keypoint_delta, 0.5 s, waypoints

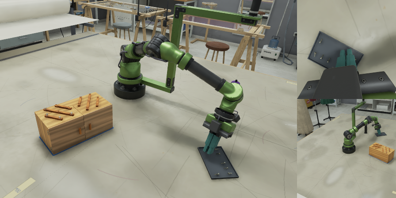R 254 553 606, -26 93 -27, -71 1 71, 6. Camera 1348, 3 51 86, 100 -6 0

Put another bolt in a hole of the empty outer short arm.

R478499509552500491547500461
